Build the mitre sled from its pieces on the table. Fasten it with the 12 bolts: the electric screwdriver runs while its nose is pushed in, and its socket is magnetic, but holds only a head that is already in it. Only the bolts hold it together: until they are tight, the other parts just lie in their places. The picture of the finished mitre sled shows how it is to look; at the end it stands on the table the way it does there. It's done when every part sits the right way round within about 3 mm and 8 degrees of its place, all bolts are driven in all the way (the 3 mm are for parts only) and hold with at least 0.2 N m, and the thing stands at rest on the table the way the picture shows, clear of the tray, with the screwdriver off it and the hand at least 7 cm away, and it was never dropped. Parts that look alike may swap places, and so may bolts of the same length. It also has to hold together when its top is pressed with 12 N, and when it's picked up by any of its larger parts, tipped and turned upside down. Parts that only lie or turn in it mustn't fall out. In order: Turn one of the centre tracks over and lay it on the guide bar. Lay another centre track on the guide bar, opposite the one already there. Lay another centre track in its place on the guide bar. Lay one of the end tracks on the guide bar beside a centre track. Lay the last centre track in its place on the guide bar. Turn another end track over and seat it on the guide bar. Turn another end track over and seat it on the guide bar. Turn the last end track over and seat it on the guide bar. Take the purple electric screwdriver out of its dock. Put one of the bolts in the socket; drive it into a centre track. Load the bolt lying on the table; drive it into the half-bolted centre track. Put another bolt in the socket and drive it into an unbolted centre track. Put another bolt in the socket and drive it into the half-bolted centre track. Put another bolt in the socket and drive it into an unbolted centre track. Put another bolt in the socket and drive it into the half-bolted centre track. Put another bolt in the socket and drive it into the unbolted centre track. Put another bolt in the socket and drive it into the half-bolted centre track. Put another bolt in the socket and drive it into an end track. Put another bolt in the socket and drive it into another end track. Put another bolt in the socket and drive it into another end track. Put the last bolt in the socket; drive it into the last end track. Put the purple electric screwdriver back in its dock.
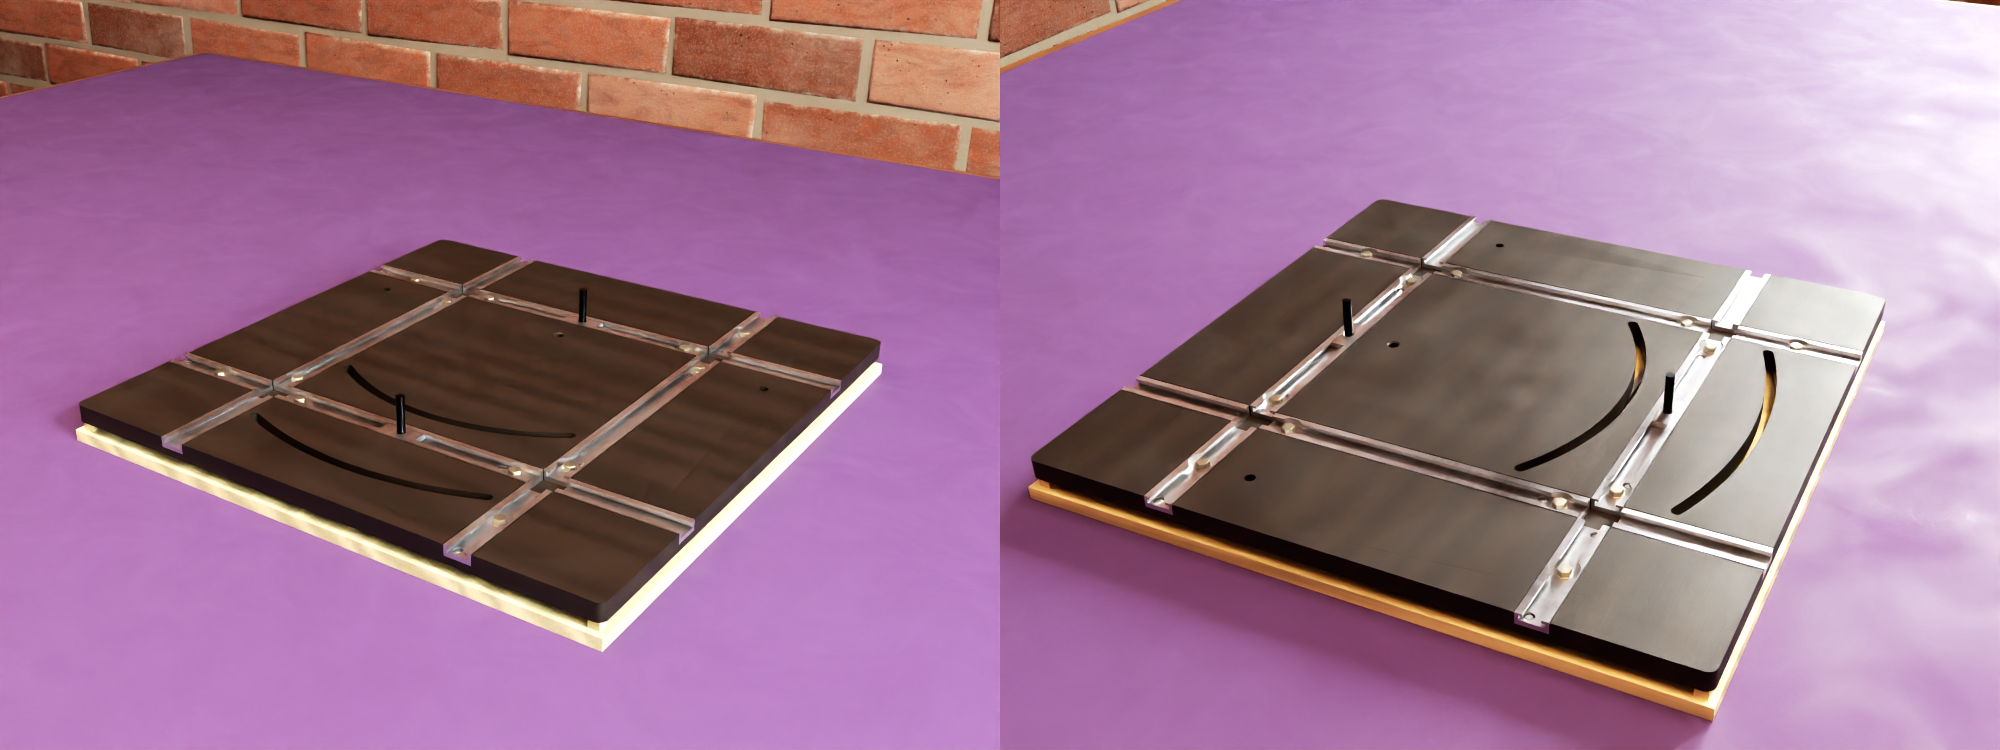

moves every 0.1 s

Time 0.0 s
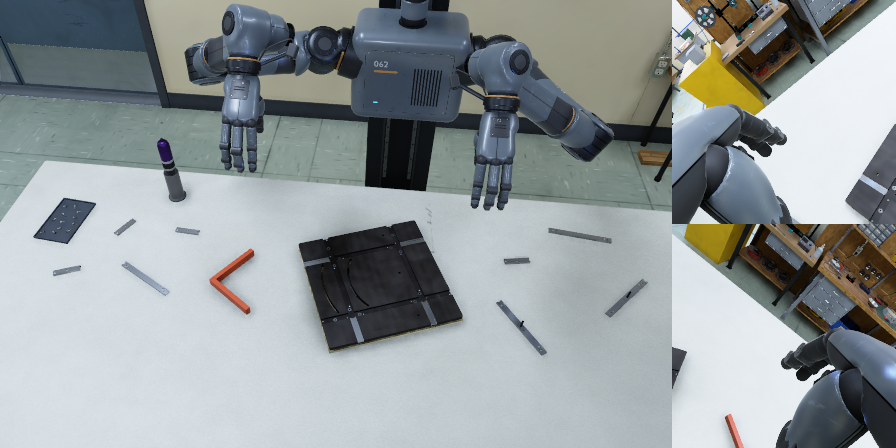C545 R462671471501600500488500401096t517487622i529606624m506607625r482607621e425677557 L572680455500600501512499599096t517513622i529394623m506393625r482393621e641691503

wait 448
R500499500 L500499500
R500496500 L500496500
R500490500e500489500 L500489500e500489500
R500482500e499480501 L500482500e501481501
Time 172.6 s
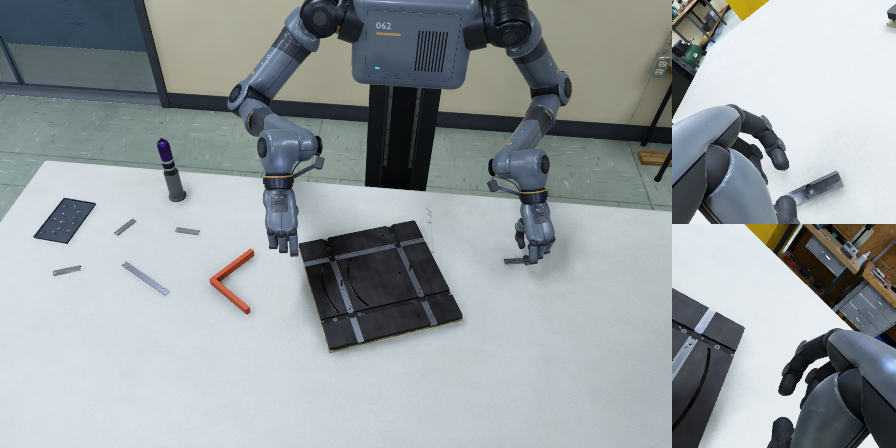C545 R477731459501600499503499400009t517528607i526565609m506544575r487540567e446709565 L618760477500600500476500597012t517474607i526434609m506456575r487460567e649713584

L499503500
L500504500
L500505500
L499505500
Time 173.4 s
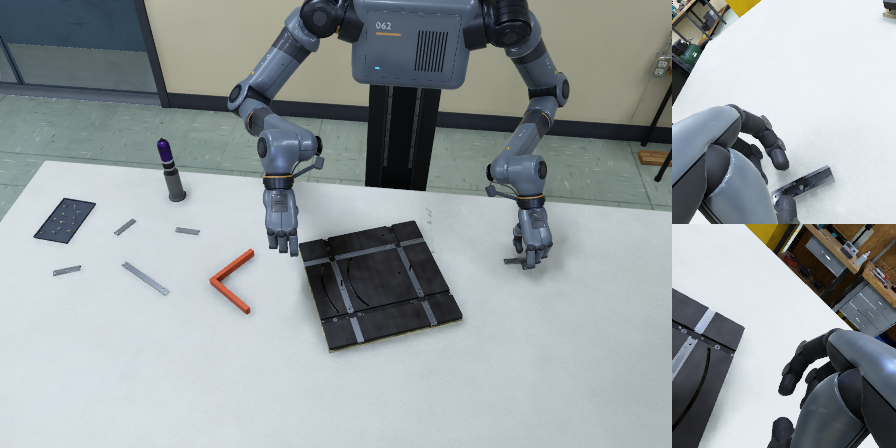C545 R477731459501600499503499400009t517528607i526565609m506544575r487540567e446709565 L617764477500600500476500597012t517474607i526434609m506456575r487460567e648714584

L500505500
L500505500
L500506500
L499506500
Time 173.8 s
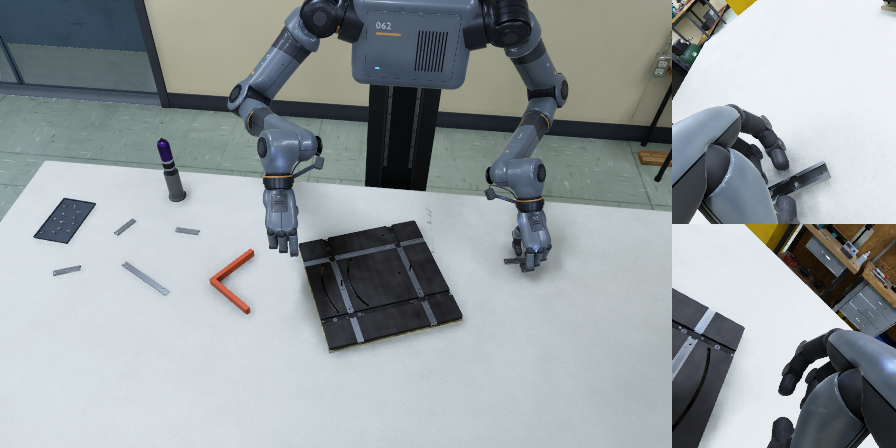C545 R477731459501600499503499400009t517528607i526565609m506544575r487540567e446709565 L617767477500600500476500597012t517474607i526434609m506456575r487460567e647715584

L499505500
L500505500
L500500500
hold
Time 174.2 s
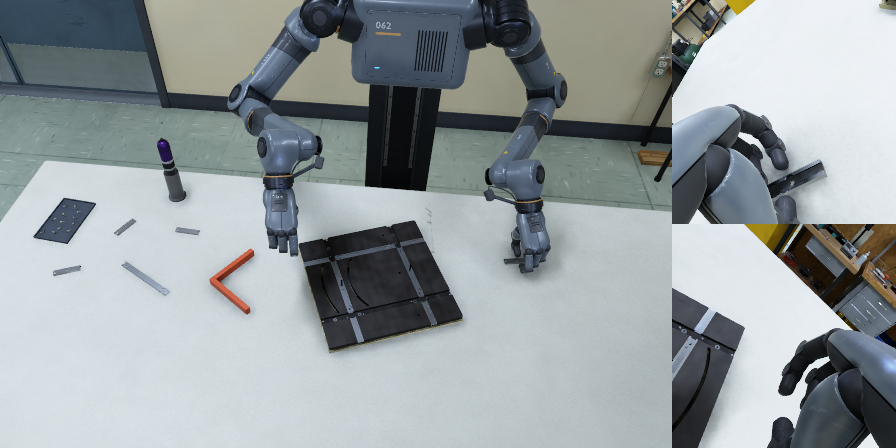C545 R477731459501600499503499400009t517528607i526565609m506544575r487540567e446709565 L617768477500600500476500597012t517474607i526434609m506456575r487460567e647715584

hold
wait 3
Lt500499500i500501500
Lt500495500i499504500
L501501500
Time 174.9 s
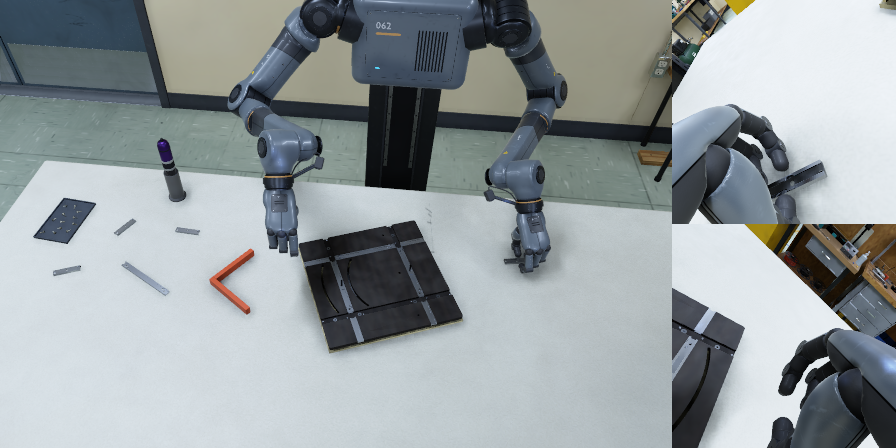C545 R477731459501600499503499400009t517528607i526565609m506544575r487540567e446709565 L617768477500600500476500597009t517471607i526436609m506456575r487460567e647715584

Li499504500
Li499504500
Li500504500
Lt500499500i500504500
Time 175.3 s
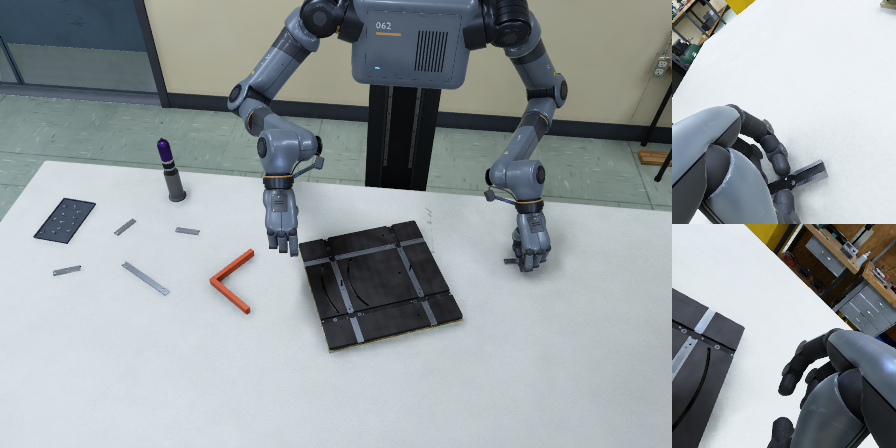C545 R477731459501600499503499400009t517528607i526565609m506544575r487540567e446709565 L617768477500600500476500597004t517469607i525441608m506456575r487460567e647715584

Lt500498500i500504500
Lt500497500i500504500
Lt500501500i500500501
Lt500500499i500500499m500500498r500500498
Lm500500497r500500497
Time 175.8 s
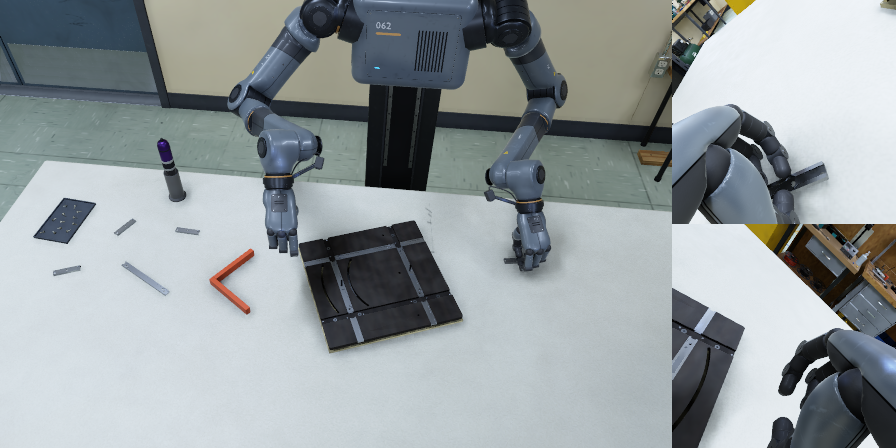C545 R477731459501600499503499400009t517528607i526565609m506544575r487540567e446710565 L617768477500600500476500597003t517468607i525442608m506456573r487460565e647715584

Lt501498500i500502500
Lt500498500i500502500m500500498r500500498
Lm500500498
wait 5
L500498501
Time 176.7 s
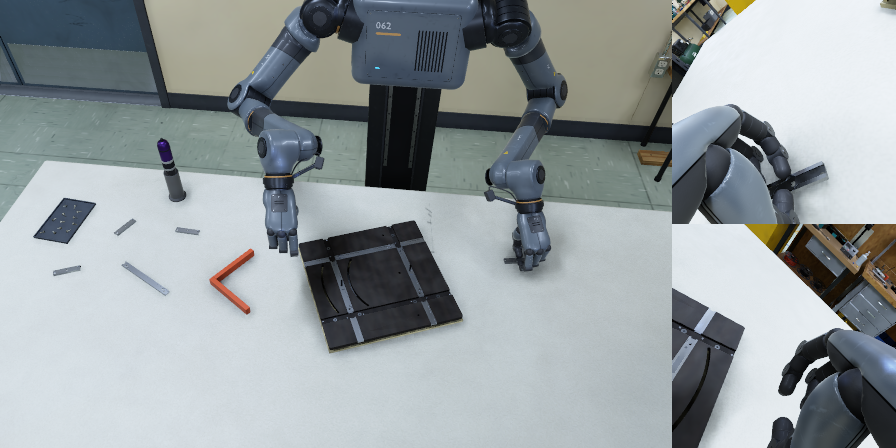C545 R477731459501600499503499400009t517528607i526565609m506544575r487540567e446709565 L617768477500600500476500597002t517468607i525443609m506456571r487460563e647715584

L500494501
L499487500
L499480499
L497475497
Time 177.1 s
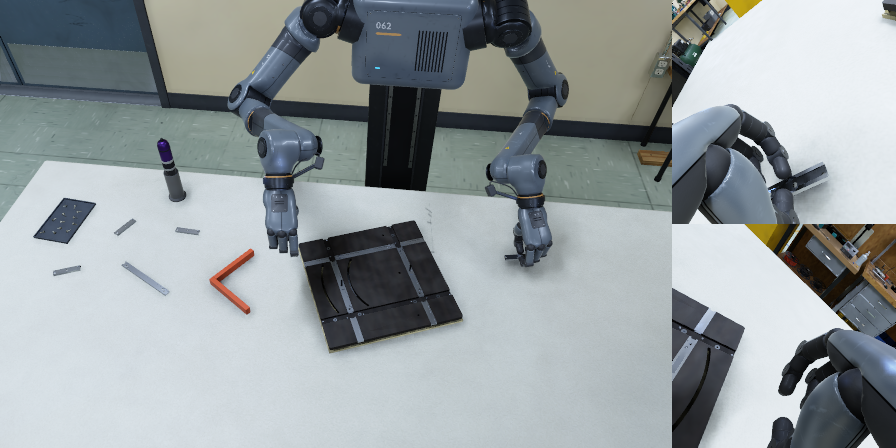C545 R477731459501600499503499400009t517528607i526565609m506544575r487540567e446710565 L617763477500600500476500597001t517468607i525443609m506456571r487460563e648714584

L494472495
L487476492501499500500
L480482489501498500500
L472489485500497500500
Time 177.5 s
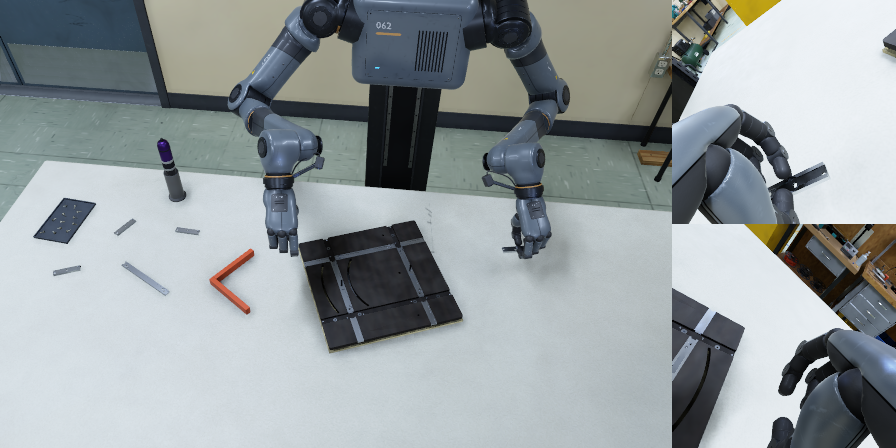C545 R477731459501600499503499400009t517528607i526565609m506544575r487540567e446709565 L612752474500600501475499597001t517468607i525443609m506456571r487460563e646716577

L467496481500496500500e483513468
L464500480500496500500
L463500482500497500500
L462500482500497500500
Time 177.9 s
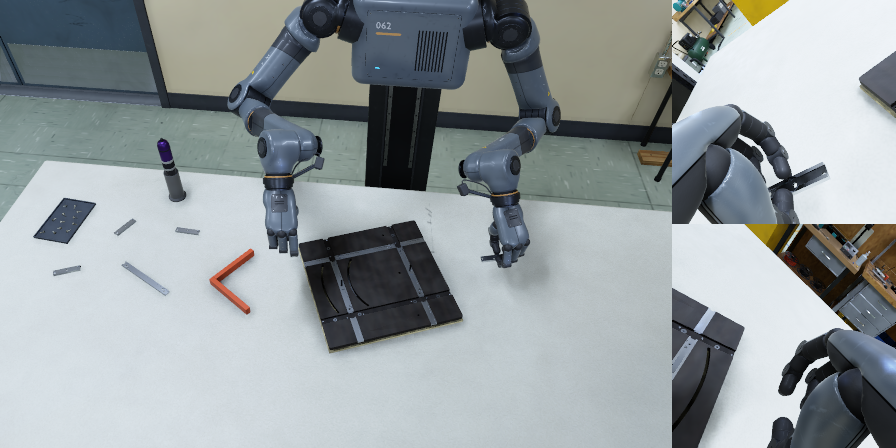C545 R477731459501600499503499400009t517528607i526565609m506544575r487540567e446709565 L596751465500600501469499595001t517468607i525443609m506456571r487460563e637722563

L463499481500496500500
L463499481500496501500
L463500480500496501500
L464501481499496500500
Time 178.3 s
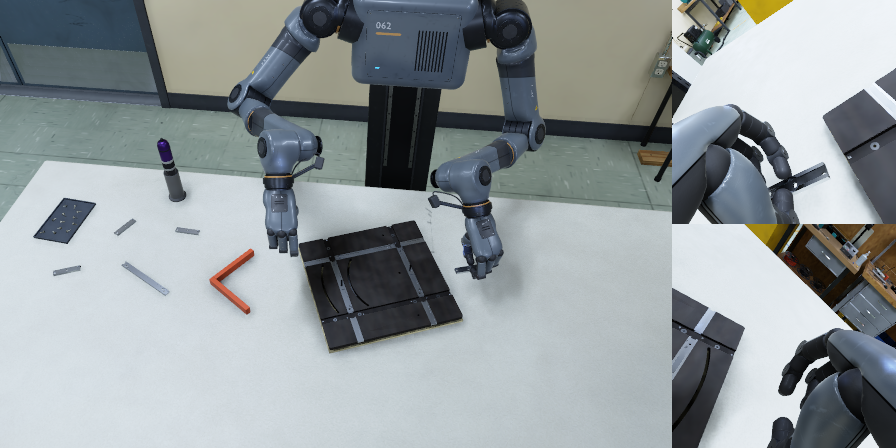C545 R477731459501600499503499400009t517528607i526565609m506544575r487540567e446709565 L580751457499600501463499593001t517468607i525443609m506456571r487460563e624725550

L466502482499496500500e475498473
L471504484500497500500
L477507487500498500500
L485509491
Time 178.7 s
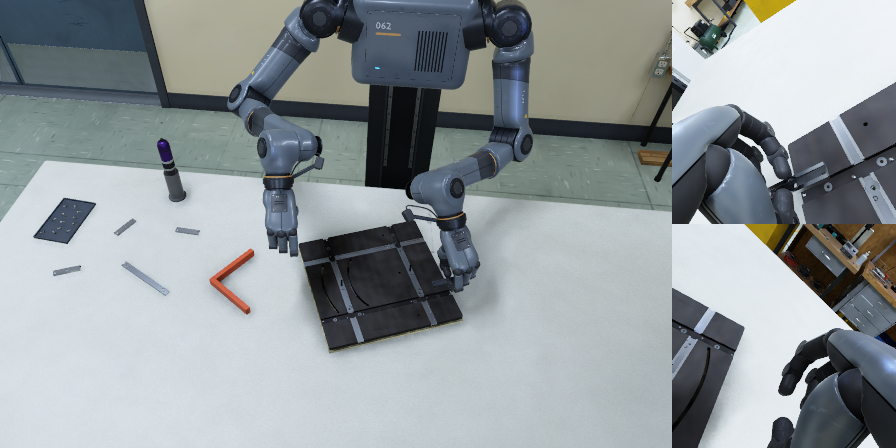C545 R477731459501600499503499400009t517528607i526565609m506544575r487540567e446710565 L567753450500600501459499591001t517467607i525443609m506456571r487460563e614724540

L492510495
L496508498
L499506499500499501500
hold
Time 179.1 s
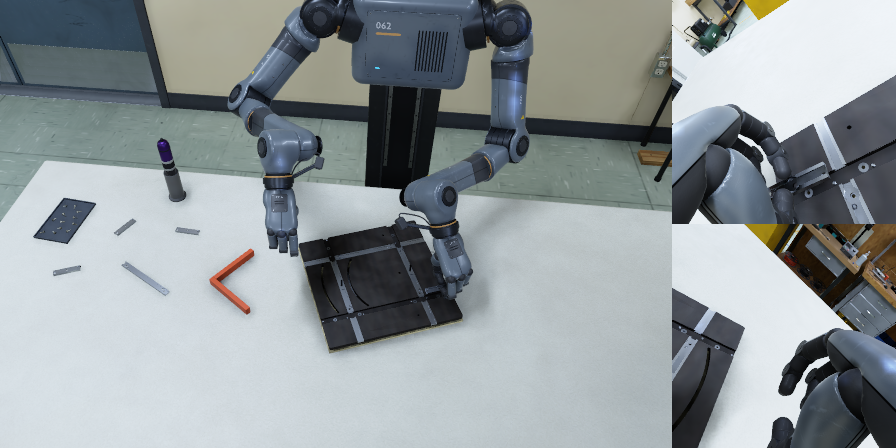C545 R477731459501600499503499400009t517528607i526565609m506544575r487540567e446709565 L564757448499600501458499591001t517467607i525443609m506456571r487460563e612724539

L501501500
hold
hold
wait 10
Li500502499
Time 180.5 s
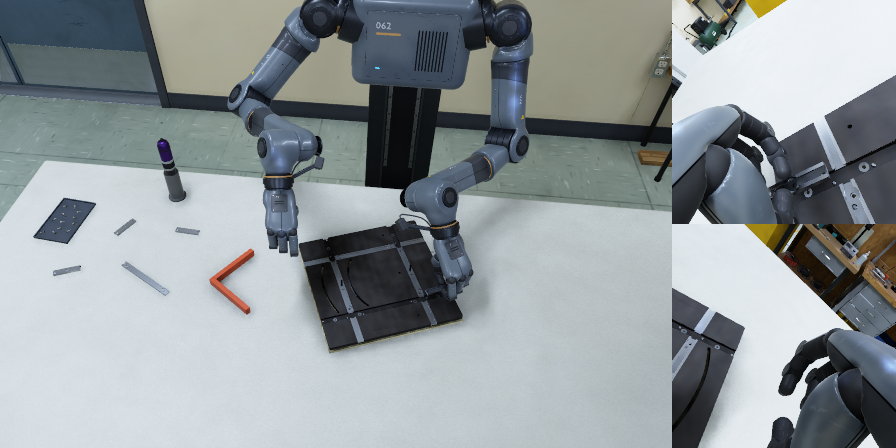C545 R477731459501600499503499400009t517528607i526565609m506544575r487540567e446710565 L564757448499600501458499591001t517467607i525443609m506456571r487460563e612724539

hold
Lt501498500
hold
hold
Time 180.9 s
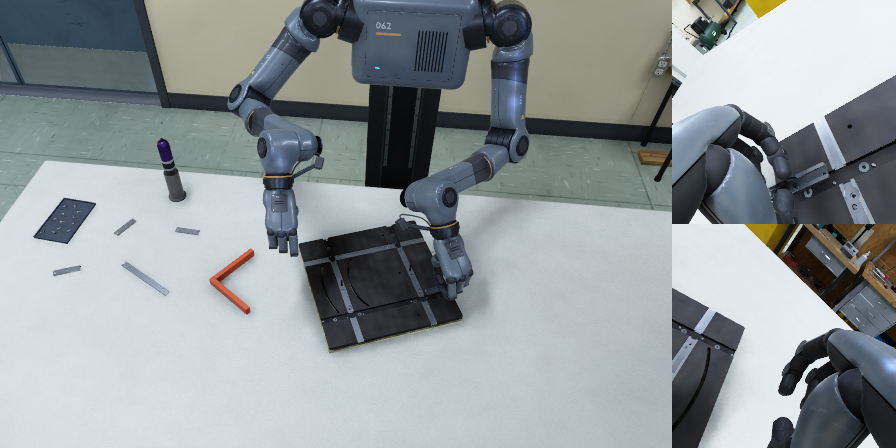C545 R477731459501600499503499400009t517528607i526565609m506544575r487540567e446710565 L564757448499600501458499591001t517468608i525444608m506456571r487460563e612724539

hold
hold
hold
L500501500
L500503500499500500500
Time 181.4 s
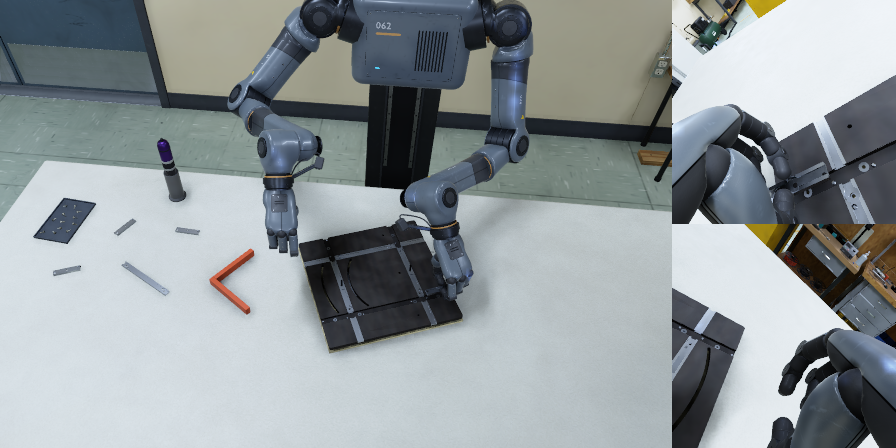C545 R477731459501600499503499400009t517528607i526565609m506544575r487540567e446710565 L564758448499600501458499591001t517468608i525444608m506456571r487460563e612724539

L500504501
L500505501499500501500
L500506500
L500506500500499501500i500501500
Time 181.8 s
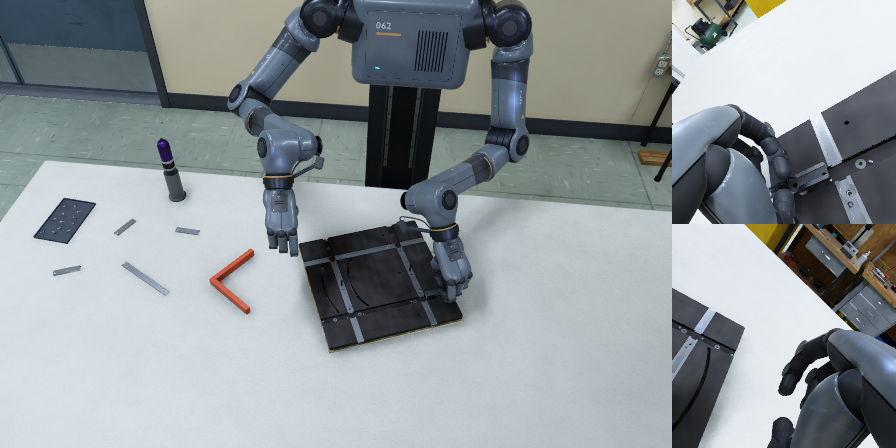C545 R477731459501600499503499400009t517528607i526565609m506544575r487540567e446710565 L564760448498600500458500591001t517468608i525444608m506456571r487460563e612724540

L500506501
L500505501
L500505500i500502499
L500505500t500498499
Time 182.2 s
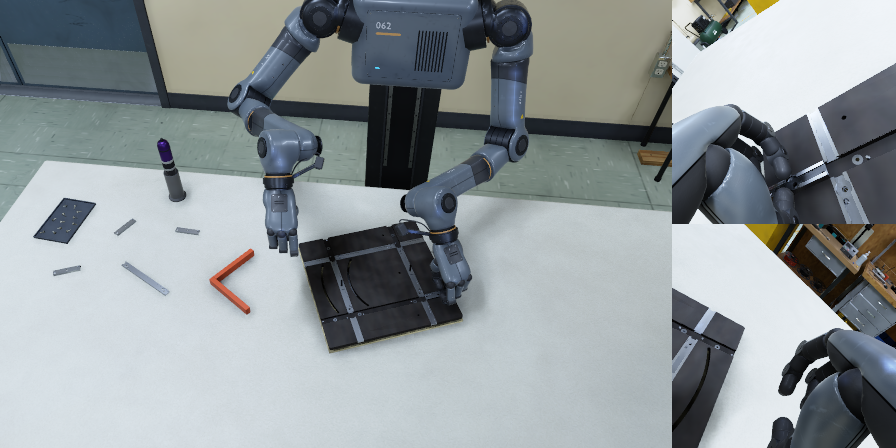C545 R477731459501600499503499400009t517528607i526565609m506544575r487540567e446709565 L564762448498600500457499590001t518467607i525443609m506456571r487460563e612724541

L500504500
L500499500
hold
hold
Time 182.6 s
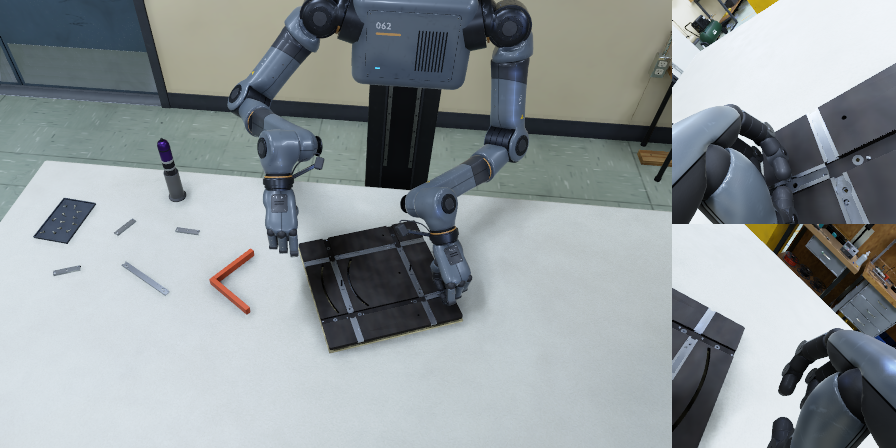C545 R477731459501600499503499400009t517528607i526565609m506544575r487540567e446710565 L564762448498600500457499590000t518465607i525444608m506456571r487460563e612724541

hold
hold
hold
hold
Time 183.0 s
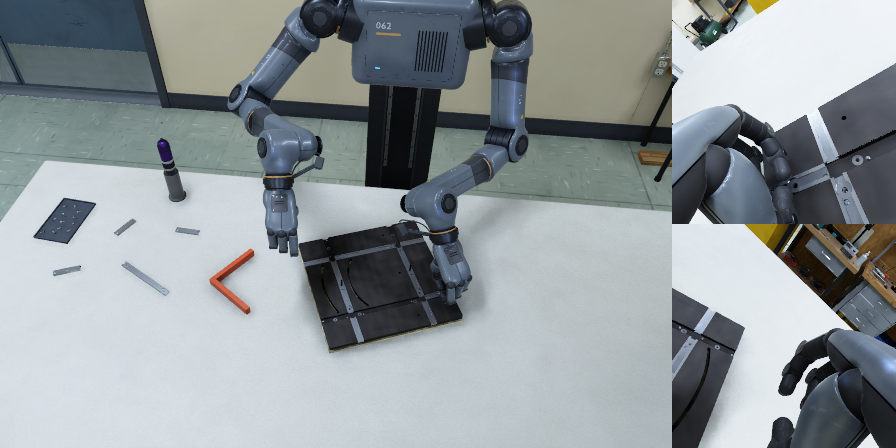C545 R477731459501600499503499400009t517528607i526565609m506544575r487540567e446710565 L564762448498600500457499590000t518465607i525444608m506456571r487460563e612724541

hold
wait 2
Li500501500
hold
hold
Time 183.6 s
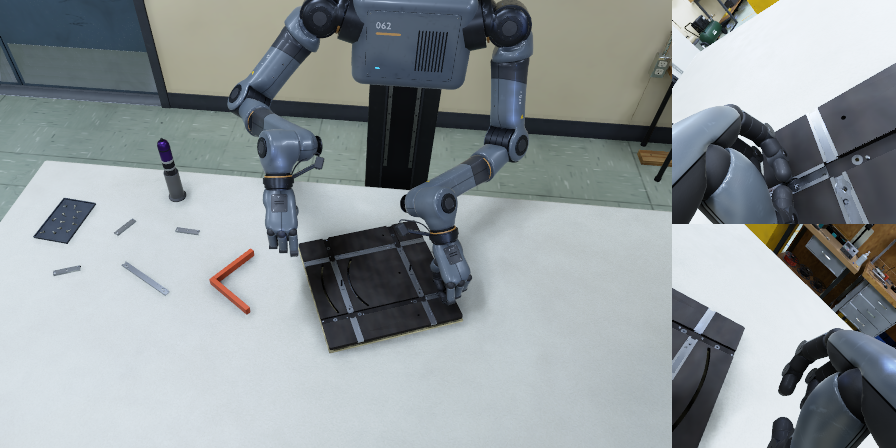C545 R477731459501600499503499400009t517528607i526565609m506544575r487540567e446710565 L564762448498600500457499590000t518465607i525446608m506456571r487460563e612724541

Lt500499500i500501500
hold
hold
Lt500499500
Li500501500
hold
hold
Lt500499500
hold
hold
Li500501500
hold
hold
Lt500499500
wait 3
L500501500t499502500i500497500m500500501r500500501
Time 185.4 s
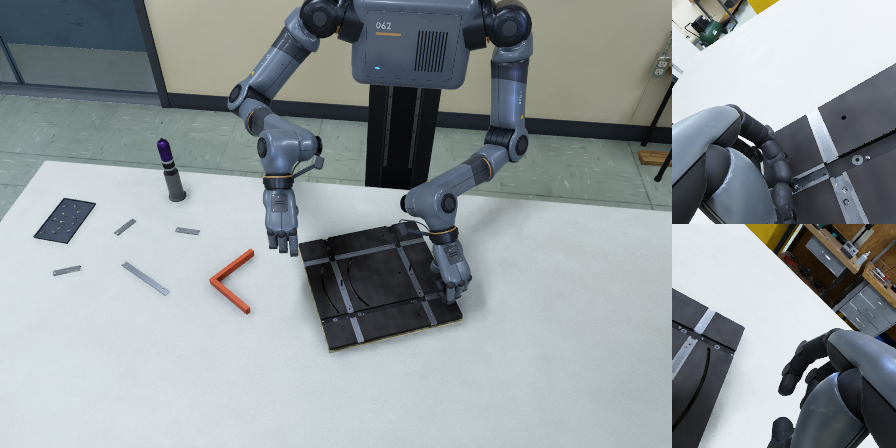C545 R477731459501600499503499400009t517528607i526565609m506544575r487540567e446710565 L564762448498600500457499590000t518462607i524448608m506456571r487460563e612724541

Lt500507501i501491501m500500503r500500502
L500501501t500509501i501488501m500500504r500500503
Lt500508501r500500503
L500501500m500500502
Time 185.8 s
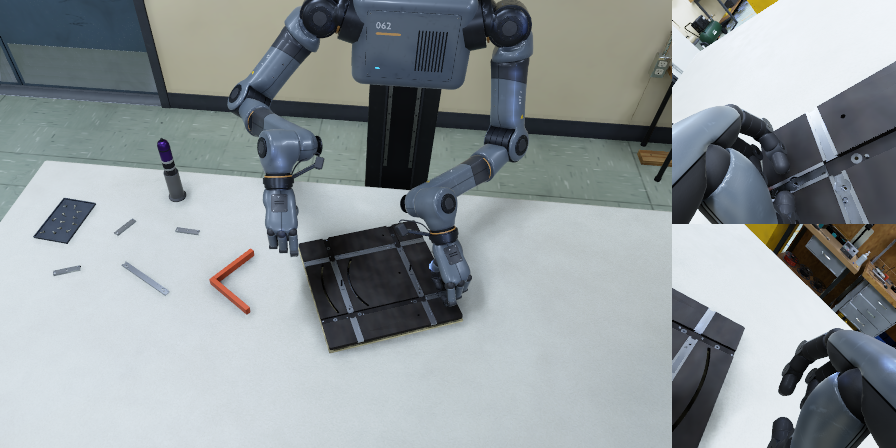C545 R477731459501600499503499400009t517528607i526565609m506544575r487540567e446709565 L564763449497600500457499590008t517471608i525437609m506456574r487460566e612724541

Li500498500
Lt500502500
Li500499500
L500501500
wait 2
Lt500500501i500499501
Le480507514
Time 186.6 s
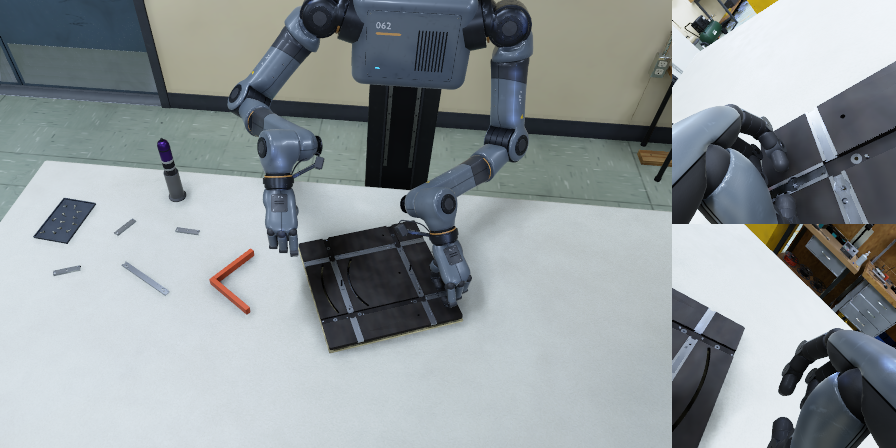C545 R477731459501600499503499400009t517528607i526565609m506544575r487540567e446710565 L564763448497600500457499590010t517473608i526435609m506456575r487460567e609726543

hold
Lt500499500
hold
hold
